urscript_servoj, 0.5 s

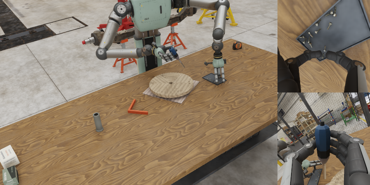R joints 27 41 -70 124 39 -20 145, 568 -16 1039, 86 50 14, 50 -74 -46, 25, tips 0 -23 145, 23 21 147, 0 20 146, -23 18 145. L joints 88 44 -113 85 -61 -5 108, 590 313 785, 13 2 -99, -91 40 -11, 7, tips 0 13 129, 23 -102 129, 0 -11 131, -23 -103 129. Torso joints 717. Base. Camera 2112 -591 1801, -83 17 -53, 27 96 -11
servoj([0.4756, 0.7120, -1.2261, 2.1562, 0.6775, -0.3454, 2.5340]) # right
rq_move(205) # right
set_thumb([0.000, -0.023, 0.145]) # right
set_index([0.023, 0.021, 0.147]) # right
set_middle([0.000, 0.020, 0.146]) # right
set_ring([-0.023, 0.018, 0.145]) # right
servoj([1.5395, 0.7681, -1.9755, 1.4894, -1.0611, -0.0938, 1.8834]) # left
rq_move(241) # left
set_thumb([0.000, 0.013, 0.129]) # left
set_index([0.023, -0.102, 0.129]) # left
set_middle([0.000, -0.011, 0.131]) # left
set_ring([-0.023, -0.103, 0.129]) # left
set_torso([0.717])
set_base([0.000, 0.000, 0.0000])

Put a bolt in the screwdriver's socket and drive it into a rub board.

servoj([0.4759, 0.7117, -1.2257, 2.1563, 0.6772, -0.3455, 2.5352]) # right
rq_move(235) # right
set_thumb([0.000, 0.008, 0.131]) # right
set_index([0.023, 0.002, 0.141]) # right
set_middle([0.000, 0.001, 0.138]) # right
set_ring([-0.023, 0.000, 0.137]) # right
servoj([1.5251, 0.7651, -1.9752, 1.4802, -1.0492, -0.0992, 1.8863]) # left
rq_move(242) # left
set_index([0.023, -0.103, 0.129]) # left
set_base([0.000, 0.000, 0.0003])
